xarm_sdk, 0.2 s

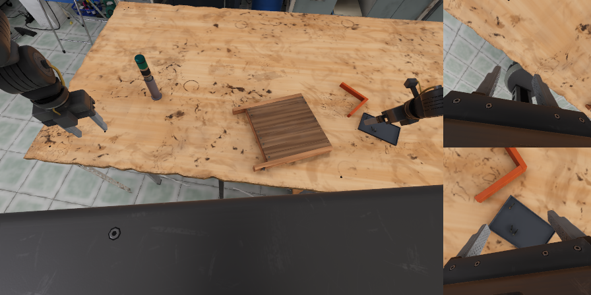R 499 -652 64, 40 -10 -91, 22 -95 20, 110. L 418 350 209, 0 0 -100, 26 -96 0, 60. Base. Camera 112 -4 673, 44 -3 -90, -6 -100 0
right.set_servo_cartesian([498.6, -652.2, 64.1, 167.6, -21.2, 17.5])
right.set_gripper_position(848)
left.set_servo_cartesian([418.3, 349.8, 208.6, -179.8, 0.1, 15.3])
left.set_gripper_position(463)
base.move(0.0, 0.0, 0.0)

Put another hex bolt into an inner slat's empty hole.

right.set_servo_cartesian([505.4, -645.4, 70.0, 166.7, -30.2, 4.1])
left.set_servo_cartesian([418.6, 349.9, 208.5, -179.8, 0.1, 15.3])
base.move(0.0, -0.1, 0.0)
